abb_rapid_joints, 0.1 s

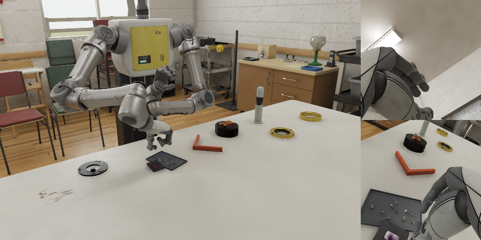R joints 39 47 -32 89 100 -85 -50, 590 -244 100, -23 8 -97, 3 100 8, 6, tips 17 34 122, 18 67 124, 7 47 80, -11 43 71. L joints 28 5 -70 99 -98 -77 85, 489 -113 323, 100 0 0, 0 0 -100, 26, tips 15 -30 134, 26 -71 136, 7 -72 135, -11 -43 71. Torso joints 735. Base. Camera 1480 -739 583, -78 52 -35, 56 83 -2
T_ROB_R: MoveAbsJ [39.5,47.3,-31.7,89.3,100.2,-85.2,-49.9], vmax, fine, tool0;
T_ROB_R: g_MoveTo 6.5;
T_ROB_R: Set_thumb [17.0,34.3,122.3];
T_ROB_R: Set_index [18.2,67.3,123.8];
T_ROB_R: Set_middle [7.1,46.7,79.7];
T_ROB_R: Set_ring [-10.7,43.3,71.2];
T_ROB_L: MoveAbsJ [28.2,4.6,-70.0,99.0,-97.9,-77.2,85.5], vmax, fine, tool0;
T_ROB_L: g_MoveTo 25.6;
T_ROB_L: Set_thumb [15.1,-29.6,133.9];
T_ROB_L: Set_index [25.5,-71.2,135.6];
T_ROB_L: Set_middle [6.9,-71.6,135.1];
T_ROB_L: Set_ring [-11.0,-43.4,71.4];
Set_torso [734.8];
Set_base [0.0,0.0,0.0];

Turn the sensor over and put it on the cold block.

T_ROB_R: MoveAbsJ [37.8,46.5,-32.4,85.3,99.3,-84.9,-54.5], vmax, fine, tool0;
T_ROB_R: g_MoveTo 6.7;
T_ROB_R: Set_thumb [17.3,34.1,122.3];
T_ROB_R: Set_index [17.8,67.0,123.7];
T_ROB_R: Set_middle [7.0,46.8,79.8];
T_ROB_L: g_MoveTo 26.0;
T_ROB_L: Set_thumb [15.6,-29.3,134.0];
T_ROB_L: Set_index [25.8,-71.2,135.1];
T_ROB_L: Set_middle [6.9,-71.6,134.7];
T_ROB_L: Set_ring [-11.0,-43.4,71.5];
Set_base [0.0,0.2,0.0];
